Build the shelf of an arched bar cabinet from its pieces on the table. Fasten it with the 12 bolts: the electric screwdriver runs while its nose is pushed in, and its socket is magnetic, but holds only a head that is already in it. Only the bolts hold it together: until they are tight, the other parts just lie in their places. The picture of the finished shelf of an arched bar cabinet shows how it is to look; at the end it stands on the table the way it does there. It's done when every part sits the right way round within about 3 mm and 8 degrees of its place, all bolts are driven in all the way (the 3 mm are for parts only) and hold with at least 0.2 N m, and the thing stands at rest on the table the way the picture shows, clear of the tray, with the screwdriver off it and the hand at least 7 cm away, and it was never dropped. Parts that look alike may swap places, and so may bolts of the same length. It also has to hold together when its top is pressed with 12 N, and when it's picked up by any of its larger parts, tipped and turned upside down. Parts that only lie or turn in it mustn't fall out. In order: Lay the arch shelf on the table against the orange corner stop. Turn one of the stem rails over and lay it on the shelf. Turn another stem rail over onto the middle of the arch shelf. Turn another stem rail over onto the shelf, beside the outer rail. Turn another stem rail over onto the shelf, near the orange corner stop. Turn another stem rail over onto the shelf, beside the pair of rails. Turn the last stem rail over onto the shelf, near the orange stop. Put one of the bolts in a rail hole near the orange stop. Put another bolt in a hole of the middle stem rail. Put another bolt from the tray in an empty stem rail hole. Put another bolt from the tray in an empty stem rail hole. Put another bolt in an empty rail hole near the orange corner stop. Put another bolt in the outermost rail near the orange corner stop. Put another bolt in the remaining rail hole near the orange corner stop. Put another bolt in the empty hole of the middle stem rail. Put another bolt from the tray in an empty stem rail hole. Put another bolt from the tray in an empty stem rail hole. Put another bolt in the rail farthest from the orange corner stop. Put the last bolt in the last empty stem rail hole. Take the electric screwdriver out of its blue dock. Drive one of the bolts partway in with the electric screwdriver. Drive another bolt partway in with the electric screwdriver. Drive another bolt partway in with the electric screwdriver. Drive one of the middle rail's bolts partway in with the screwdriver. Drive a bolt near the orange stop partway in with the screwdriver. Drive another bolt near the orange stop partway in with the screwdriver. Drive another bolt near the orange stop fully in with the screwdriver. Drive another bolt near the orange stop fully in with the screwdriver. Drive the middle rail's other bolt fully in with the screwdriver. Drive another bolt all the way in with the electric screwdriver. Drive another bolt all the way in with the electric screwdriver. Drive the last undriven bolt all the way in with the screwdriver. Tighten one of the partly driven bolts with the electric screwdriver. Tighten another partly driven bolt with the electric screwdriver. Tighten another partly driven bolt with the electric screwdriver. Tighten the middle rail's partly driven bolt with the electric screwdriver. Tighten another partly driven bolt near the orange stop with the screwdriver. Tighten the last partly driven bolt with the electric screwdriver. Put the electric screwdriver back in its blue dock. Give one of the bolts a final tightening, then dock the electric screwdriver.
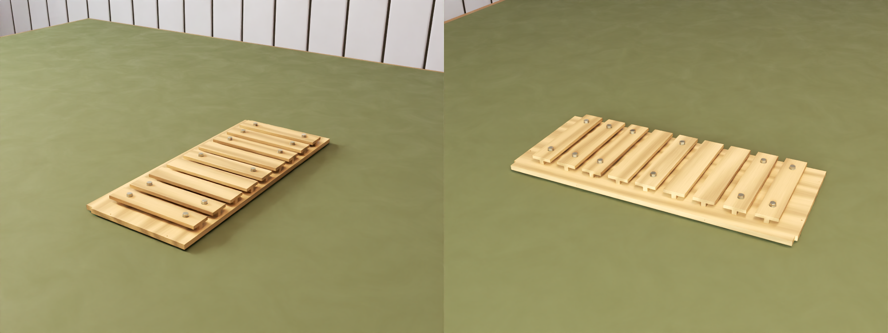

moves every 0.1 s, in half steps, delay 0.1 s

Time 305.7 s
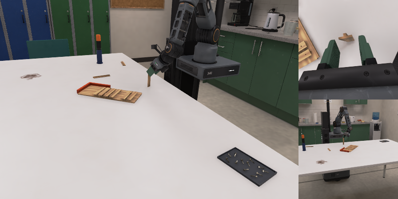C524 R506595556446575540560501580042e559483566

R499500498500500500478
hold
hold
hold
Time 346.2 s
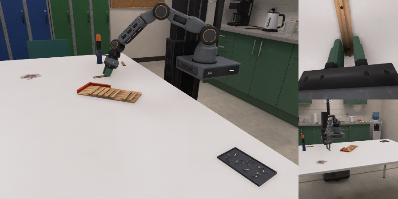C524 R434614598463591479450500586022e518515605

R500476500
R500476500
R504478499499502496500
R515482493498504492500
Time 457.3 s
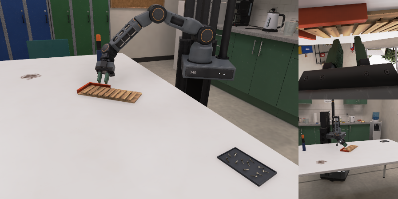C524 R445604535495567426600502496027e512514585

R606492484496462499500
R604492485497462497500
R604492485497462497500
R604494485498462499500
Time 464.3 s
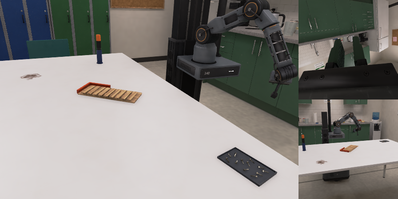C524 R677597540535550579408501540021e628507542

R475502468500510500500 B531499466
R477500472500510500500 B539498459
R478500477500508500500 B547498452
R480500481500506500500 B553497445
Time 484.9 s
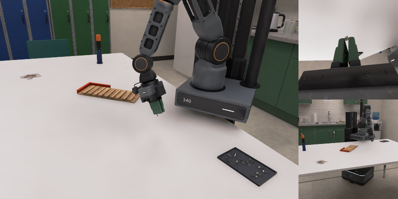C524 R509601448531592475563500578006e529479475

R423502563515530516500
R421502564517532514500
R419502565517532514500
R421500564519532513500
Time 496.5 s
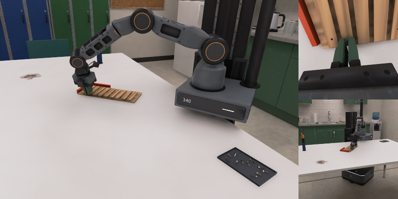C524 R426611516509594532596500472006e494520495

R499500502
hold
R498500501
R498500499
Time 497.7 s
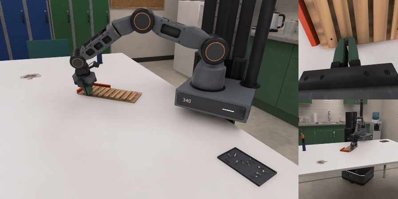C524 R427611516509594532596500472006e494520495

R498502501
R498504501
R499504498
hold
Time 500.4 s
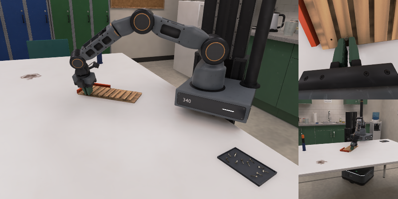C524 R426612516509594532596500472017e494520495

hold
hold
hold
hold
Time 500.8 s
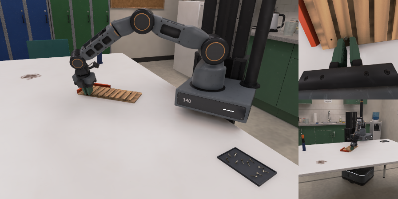C524 R426612516509594532596500472010e494520495

hold
hold
hold
hold
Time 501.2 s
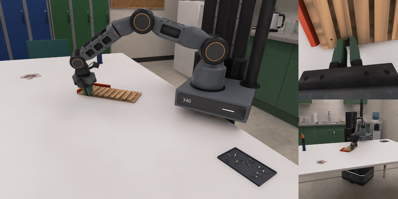C524 R426612516509594532596500472010e494520495

R499494498
R499488498
R500480500
R502476499
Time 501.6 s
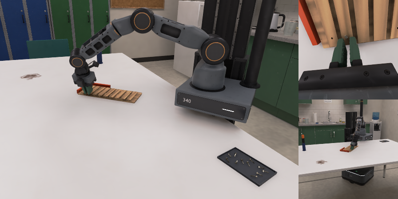C524 R426609516509594532596500472010e495519495

R502480499
R501486498
R508492493498498499500
R522496483495494497500
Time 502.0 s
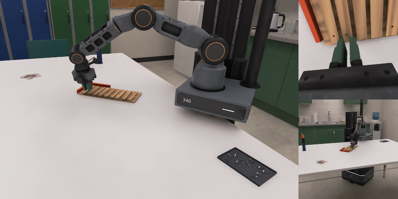C524 R427606515509595531596500473010e496516494

R540498467492490494500
R555496454488488493500
R568494443484486490500
R579494438482484489511
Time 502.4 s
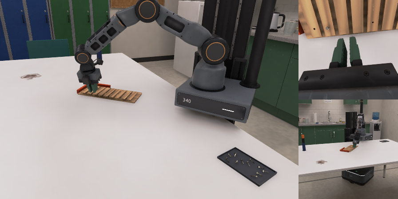C524 R438605506512596524598493482010e500506492

R583494435480482489500
R581496435480482489500
R579496436482482489500
R581496435482482489500
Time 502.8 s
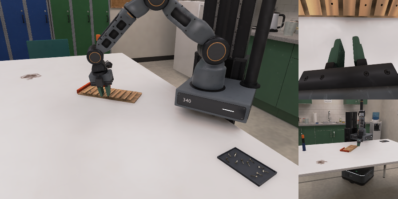C524 R456605492516598513599484497021e508495487

R581496435482482489500
R579498438482482489500
R577498439479482487500
R579496438479482487500
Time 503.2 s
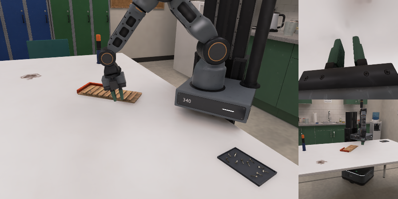C524 R473604478523597502596477513021e514489483

R579496436482484489500
R579496436482482489500
R579496436480482489500
R579496436480482489500
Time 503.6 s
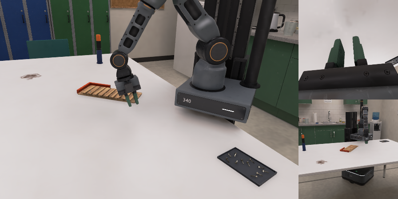C524 R491603465531595492592473529021e520484478

R579496436481482487500
R577498439481482487500
R577498437480482489500
R579496436480482489500
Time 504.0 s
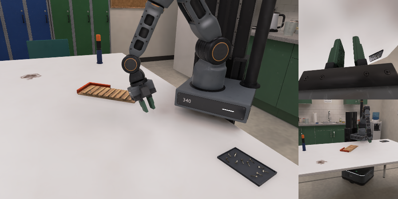C524 R508602451540590485584471545021e525482473

R581496437480482489500
R579496438479484487500
R577496439481484487500
R577498439482482489500
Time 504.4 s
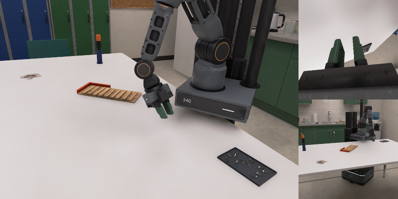C524 R525602438549584479575471560021e529481466

R577498439480482489500
R577498439480482489500
R577498437479482487500
R577498437479482487500
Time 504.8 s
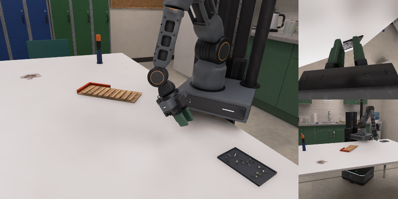C524 R542601425559577475563475573021e534483457

R575498437480482489500
R575500439480482489500
R575502439482484489500
R575504439481484487500
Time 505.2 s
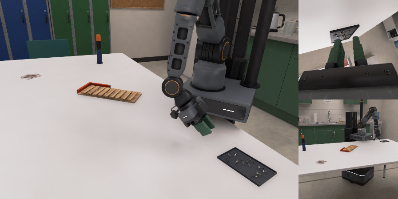C524 R559601412568569474551482584021e540486446

R575504437479482487500
R575506439480482489500
R575508439480482489500
R574508440482482489500
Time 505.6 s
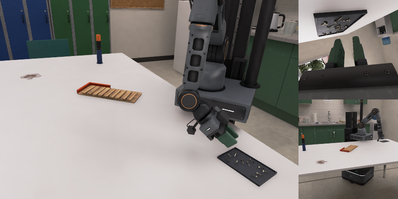C524 R576603399577559475538490592021e547492435

R570508443482484489500
R562508450483486491500
R547512463487490491500
R532516474492494494500
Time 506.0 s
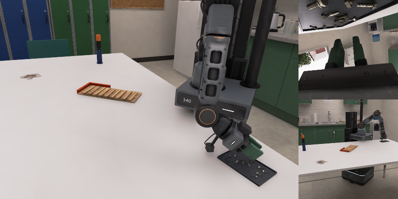C524 R589605389583551477527499596021e554499427

R514518485
R505516494
hold
R500502500
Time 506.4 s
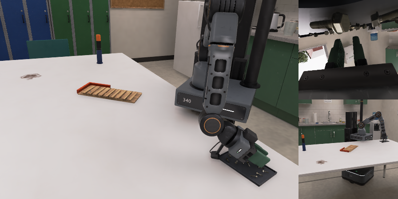C524 R591608387584550477526500596021e555502425

hold
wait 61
R500502500500498500492
R498504501500494500500
R497508503500492500500
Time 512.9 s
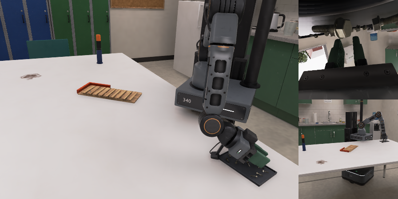C524 R591608387584550479524500597021e555503424

R497508503500492500500
R498508501500494500500
R500508500
R500508500
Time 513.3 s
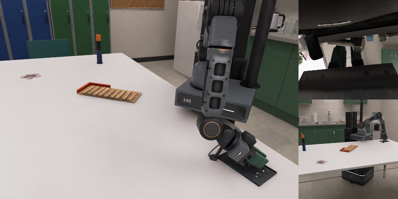C524 R590610387585550482520500598013e554505423

R500508500
R500506500
R502502499
R504502499
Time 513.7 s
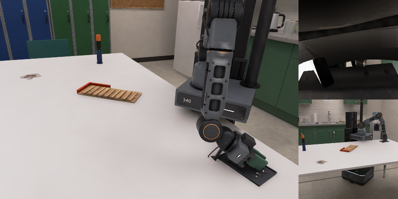C524 R591611387585550482520500598013e554506423

R504500499
R504500499
hold
hold
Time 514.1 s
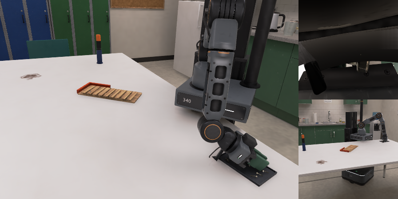C524 R591612387585550482520500598013e555506422

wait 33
R500500500500500500487
hold
hold
hold
hold
hold
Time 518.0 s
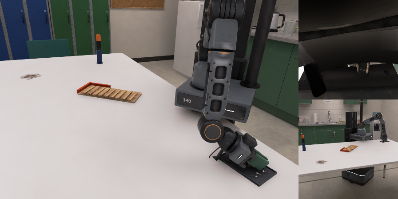C524 R591612387585550482520500598006e554506422

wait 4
R500494500
R501484502
R501478502
R500478500
R495482504
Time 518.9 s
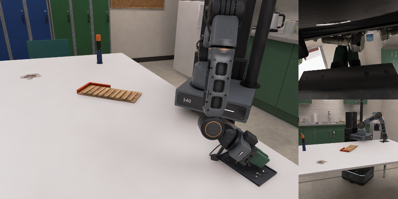C524 R591608387585550482520500598006e555503424

R488488510502502501500
R475492520506506505500
R461490535511510507500
R444486549515516508500
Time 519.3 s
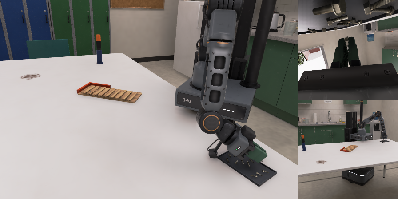C524 R587606390583552481524498597006e552498428

R434486558517518509500
R431486563521518513500
R430486564521520513500
R428488564521520513500
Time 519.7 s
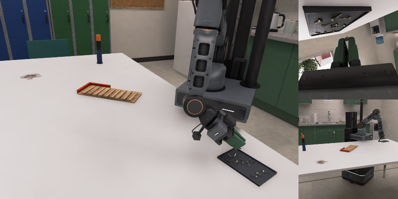C524 R573602403576561478537487592006e545490439

R426490565521520513500
R426494565521520513500
R426498565521520513500
R426500565521520513500
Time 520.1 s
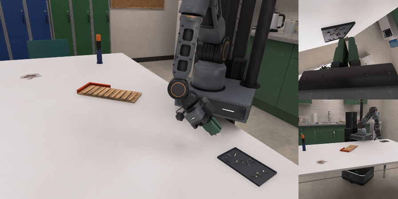C524 R557600417566571476553478582006e538484451

R426500565521520513500
R426502565521520513500
R425502563522518512500
R425502563523518514500
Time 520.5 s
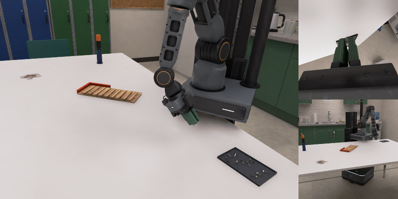C524 R541601431556580478567472569006e534480462

R425500563521520514500
R425500563521520513500
R425500563521520513500
R423502561521520514500
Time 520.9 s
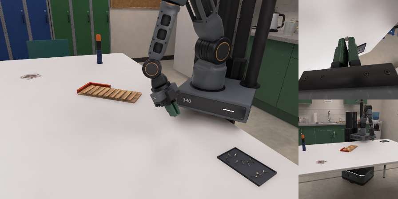C524 R525601445546587483578469554006e531479470

R423502563523520514500
R423502563522520512500
R423502563521520513500
R424502565521520513500
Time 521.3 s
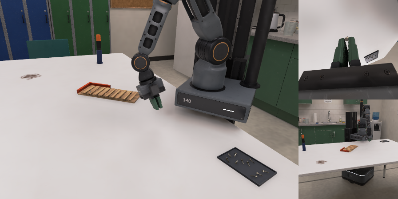C524 R508601459536593490588470536006e528479477

R424502565521520513500
R423500563521520514500
R421500564521520514500
R422500566522520512500
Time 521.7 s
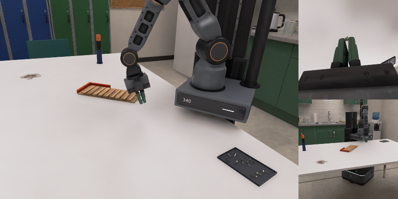C524 R492601473526597500595475518006e523481482

R422500566522520512500
R424502565521520514500
R424502565521520514500
R421500564521520513500
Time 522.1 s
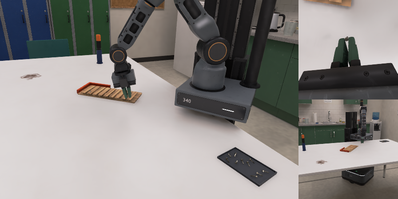C524 R476601487518598511598482500006e518486486

R421500564521520513500
R421502564521520513500
R423504563521520513500
R434504556518518511500
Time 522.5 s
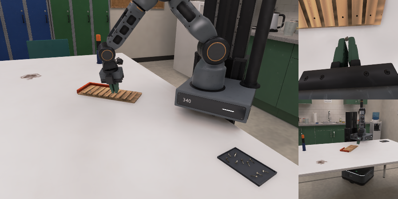C524 R459601501512596523598492482006e510492490

R448502543516514510500
R465504530511508507500
R479512515506504505500
R492512507
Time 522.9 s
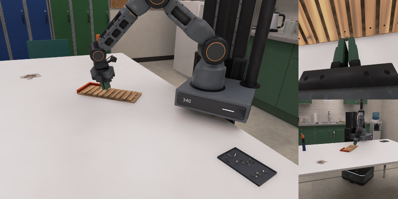C524 R449602510509595531596499473006e506497491

R496506501
hold
hold
hold
